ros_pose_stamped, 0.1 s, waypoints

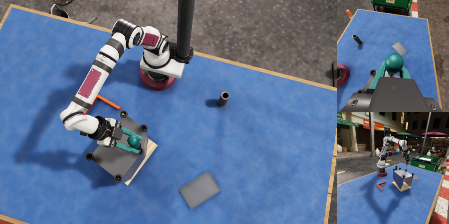R 406 64 341, -4 64 -77, 100 6 0, 34. Camera 560 228 1307, -29 -10 -95, -29 96 -1
pose: {position: {x: 0.4055, y: 0.0637, z: 0.3410}, orientation: {x: -0.644, y: -0.685, z: -0.234, w: 0.249}}
gripper: {position: 0.0340}

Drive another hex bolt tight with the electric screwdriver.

pose: {position: {x: 0.4061, y: 0.0617, z: 0.3406}, orientation: {x: -0.641, y: -0.689, z: -0.231, w: 0.248}}
gripper: {position: 0.0241}
